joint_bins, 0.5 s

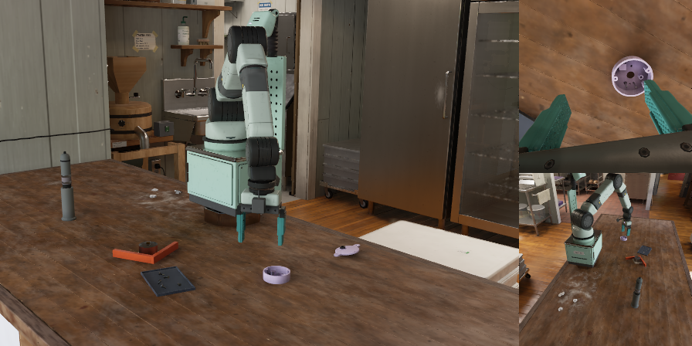R joints -60 52 0 95 1 33 23, 258 419 102, 0 0 -100, -59 81 0, 90. Camera 1214 1442 597, -66 -71 -23, -74 68 1

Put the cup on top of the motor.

118 158 132 100 121 126 123 245
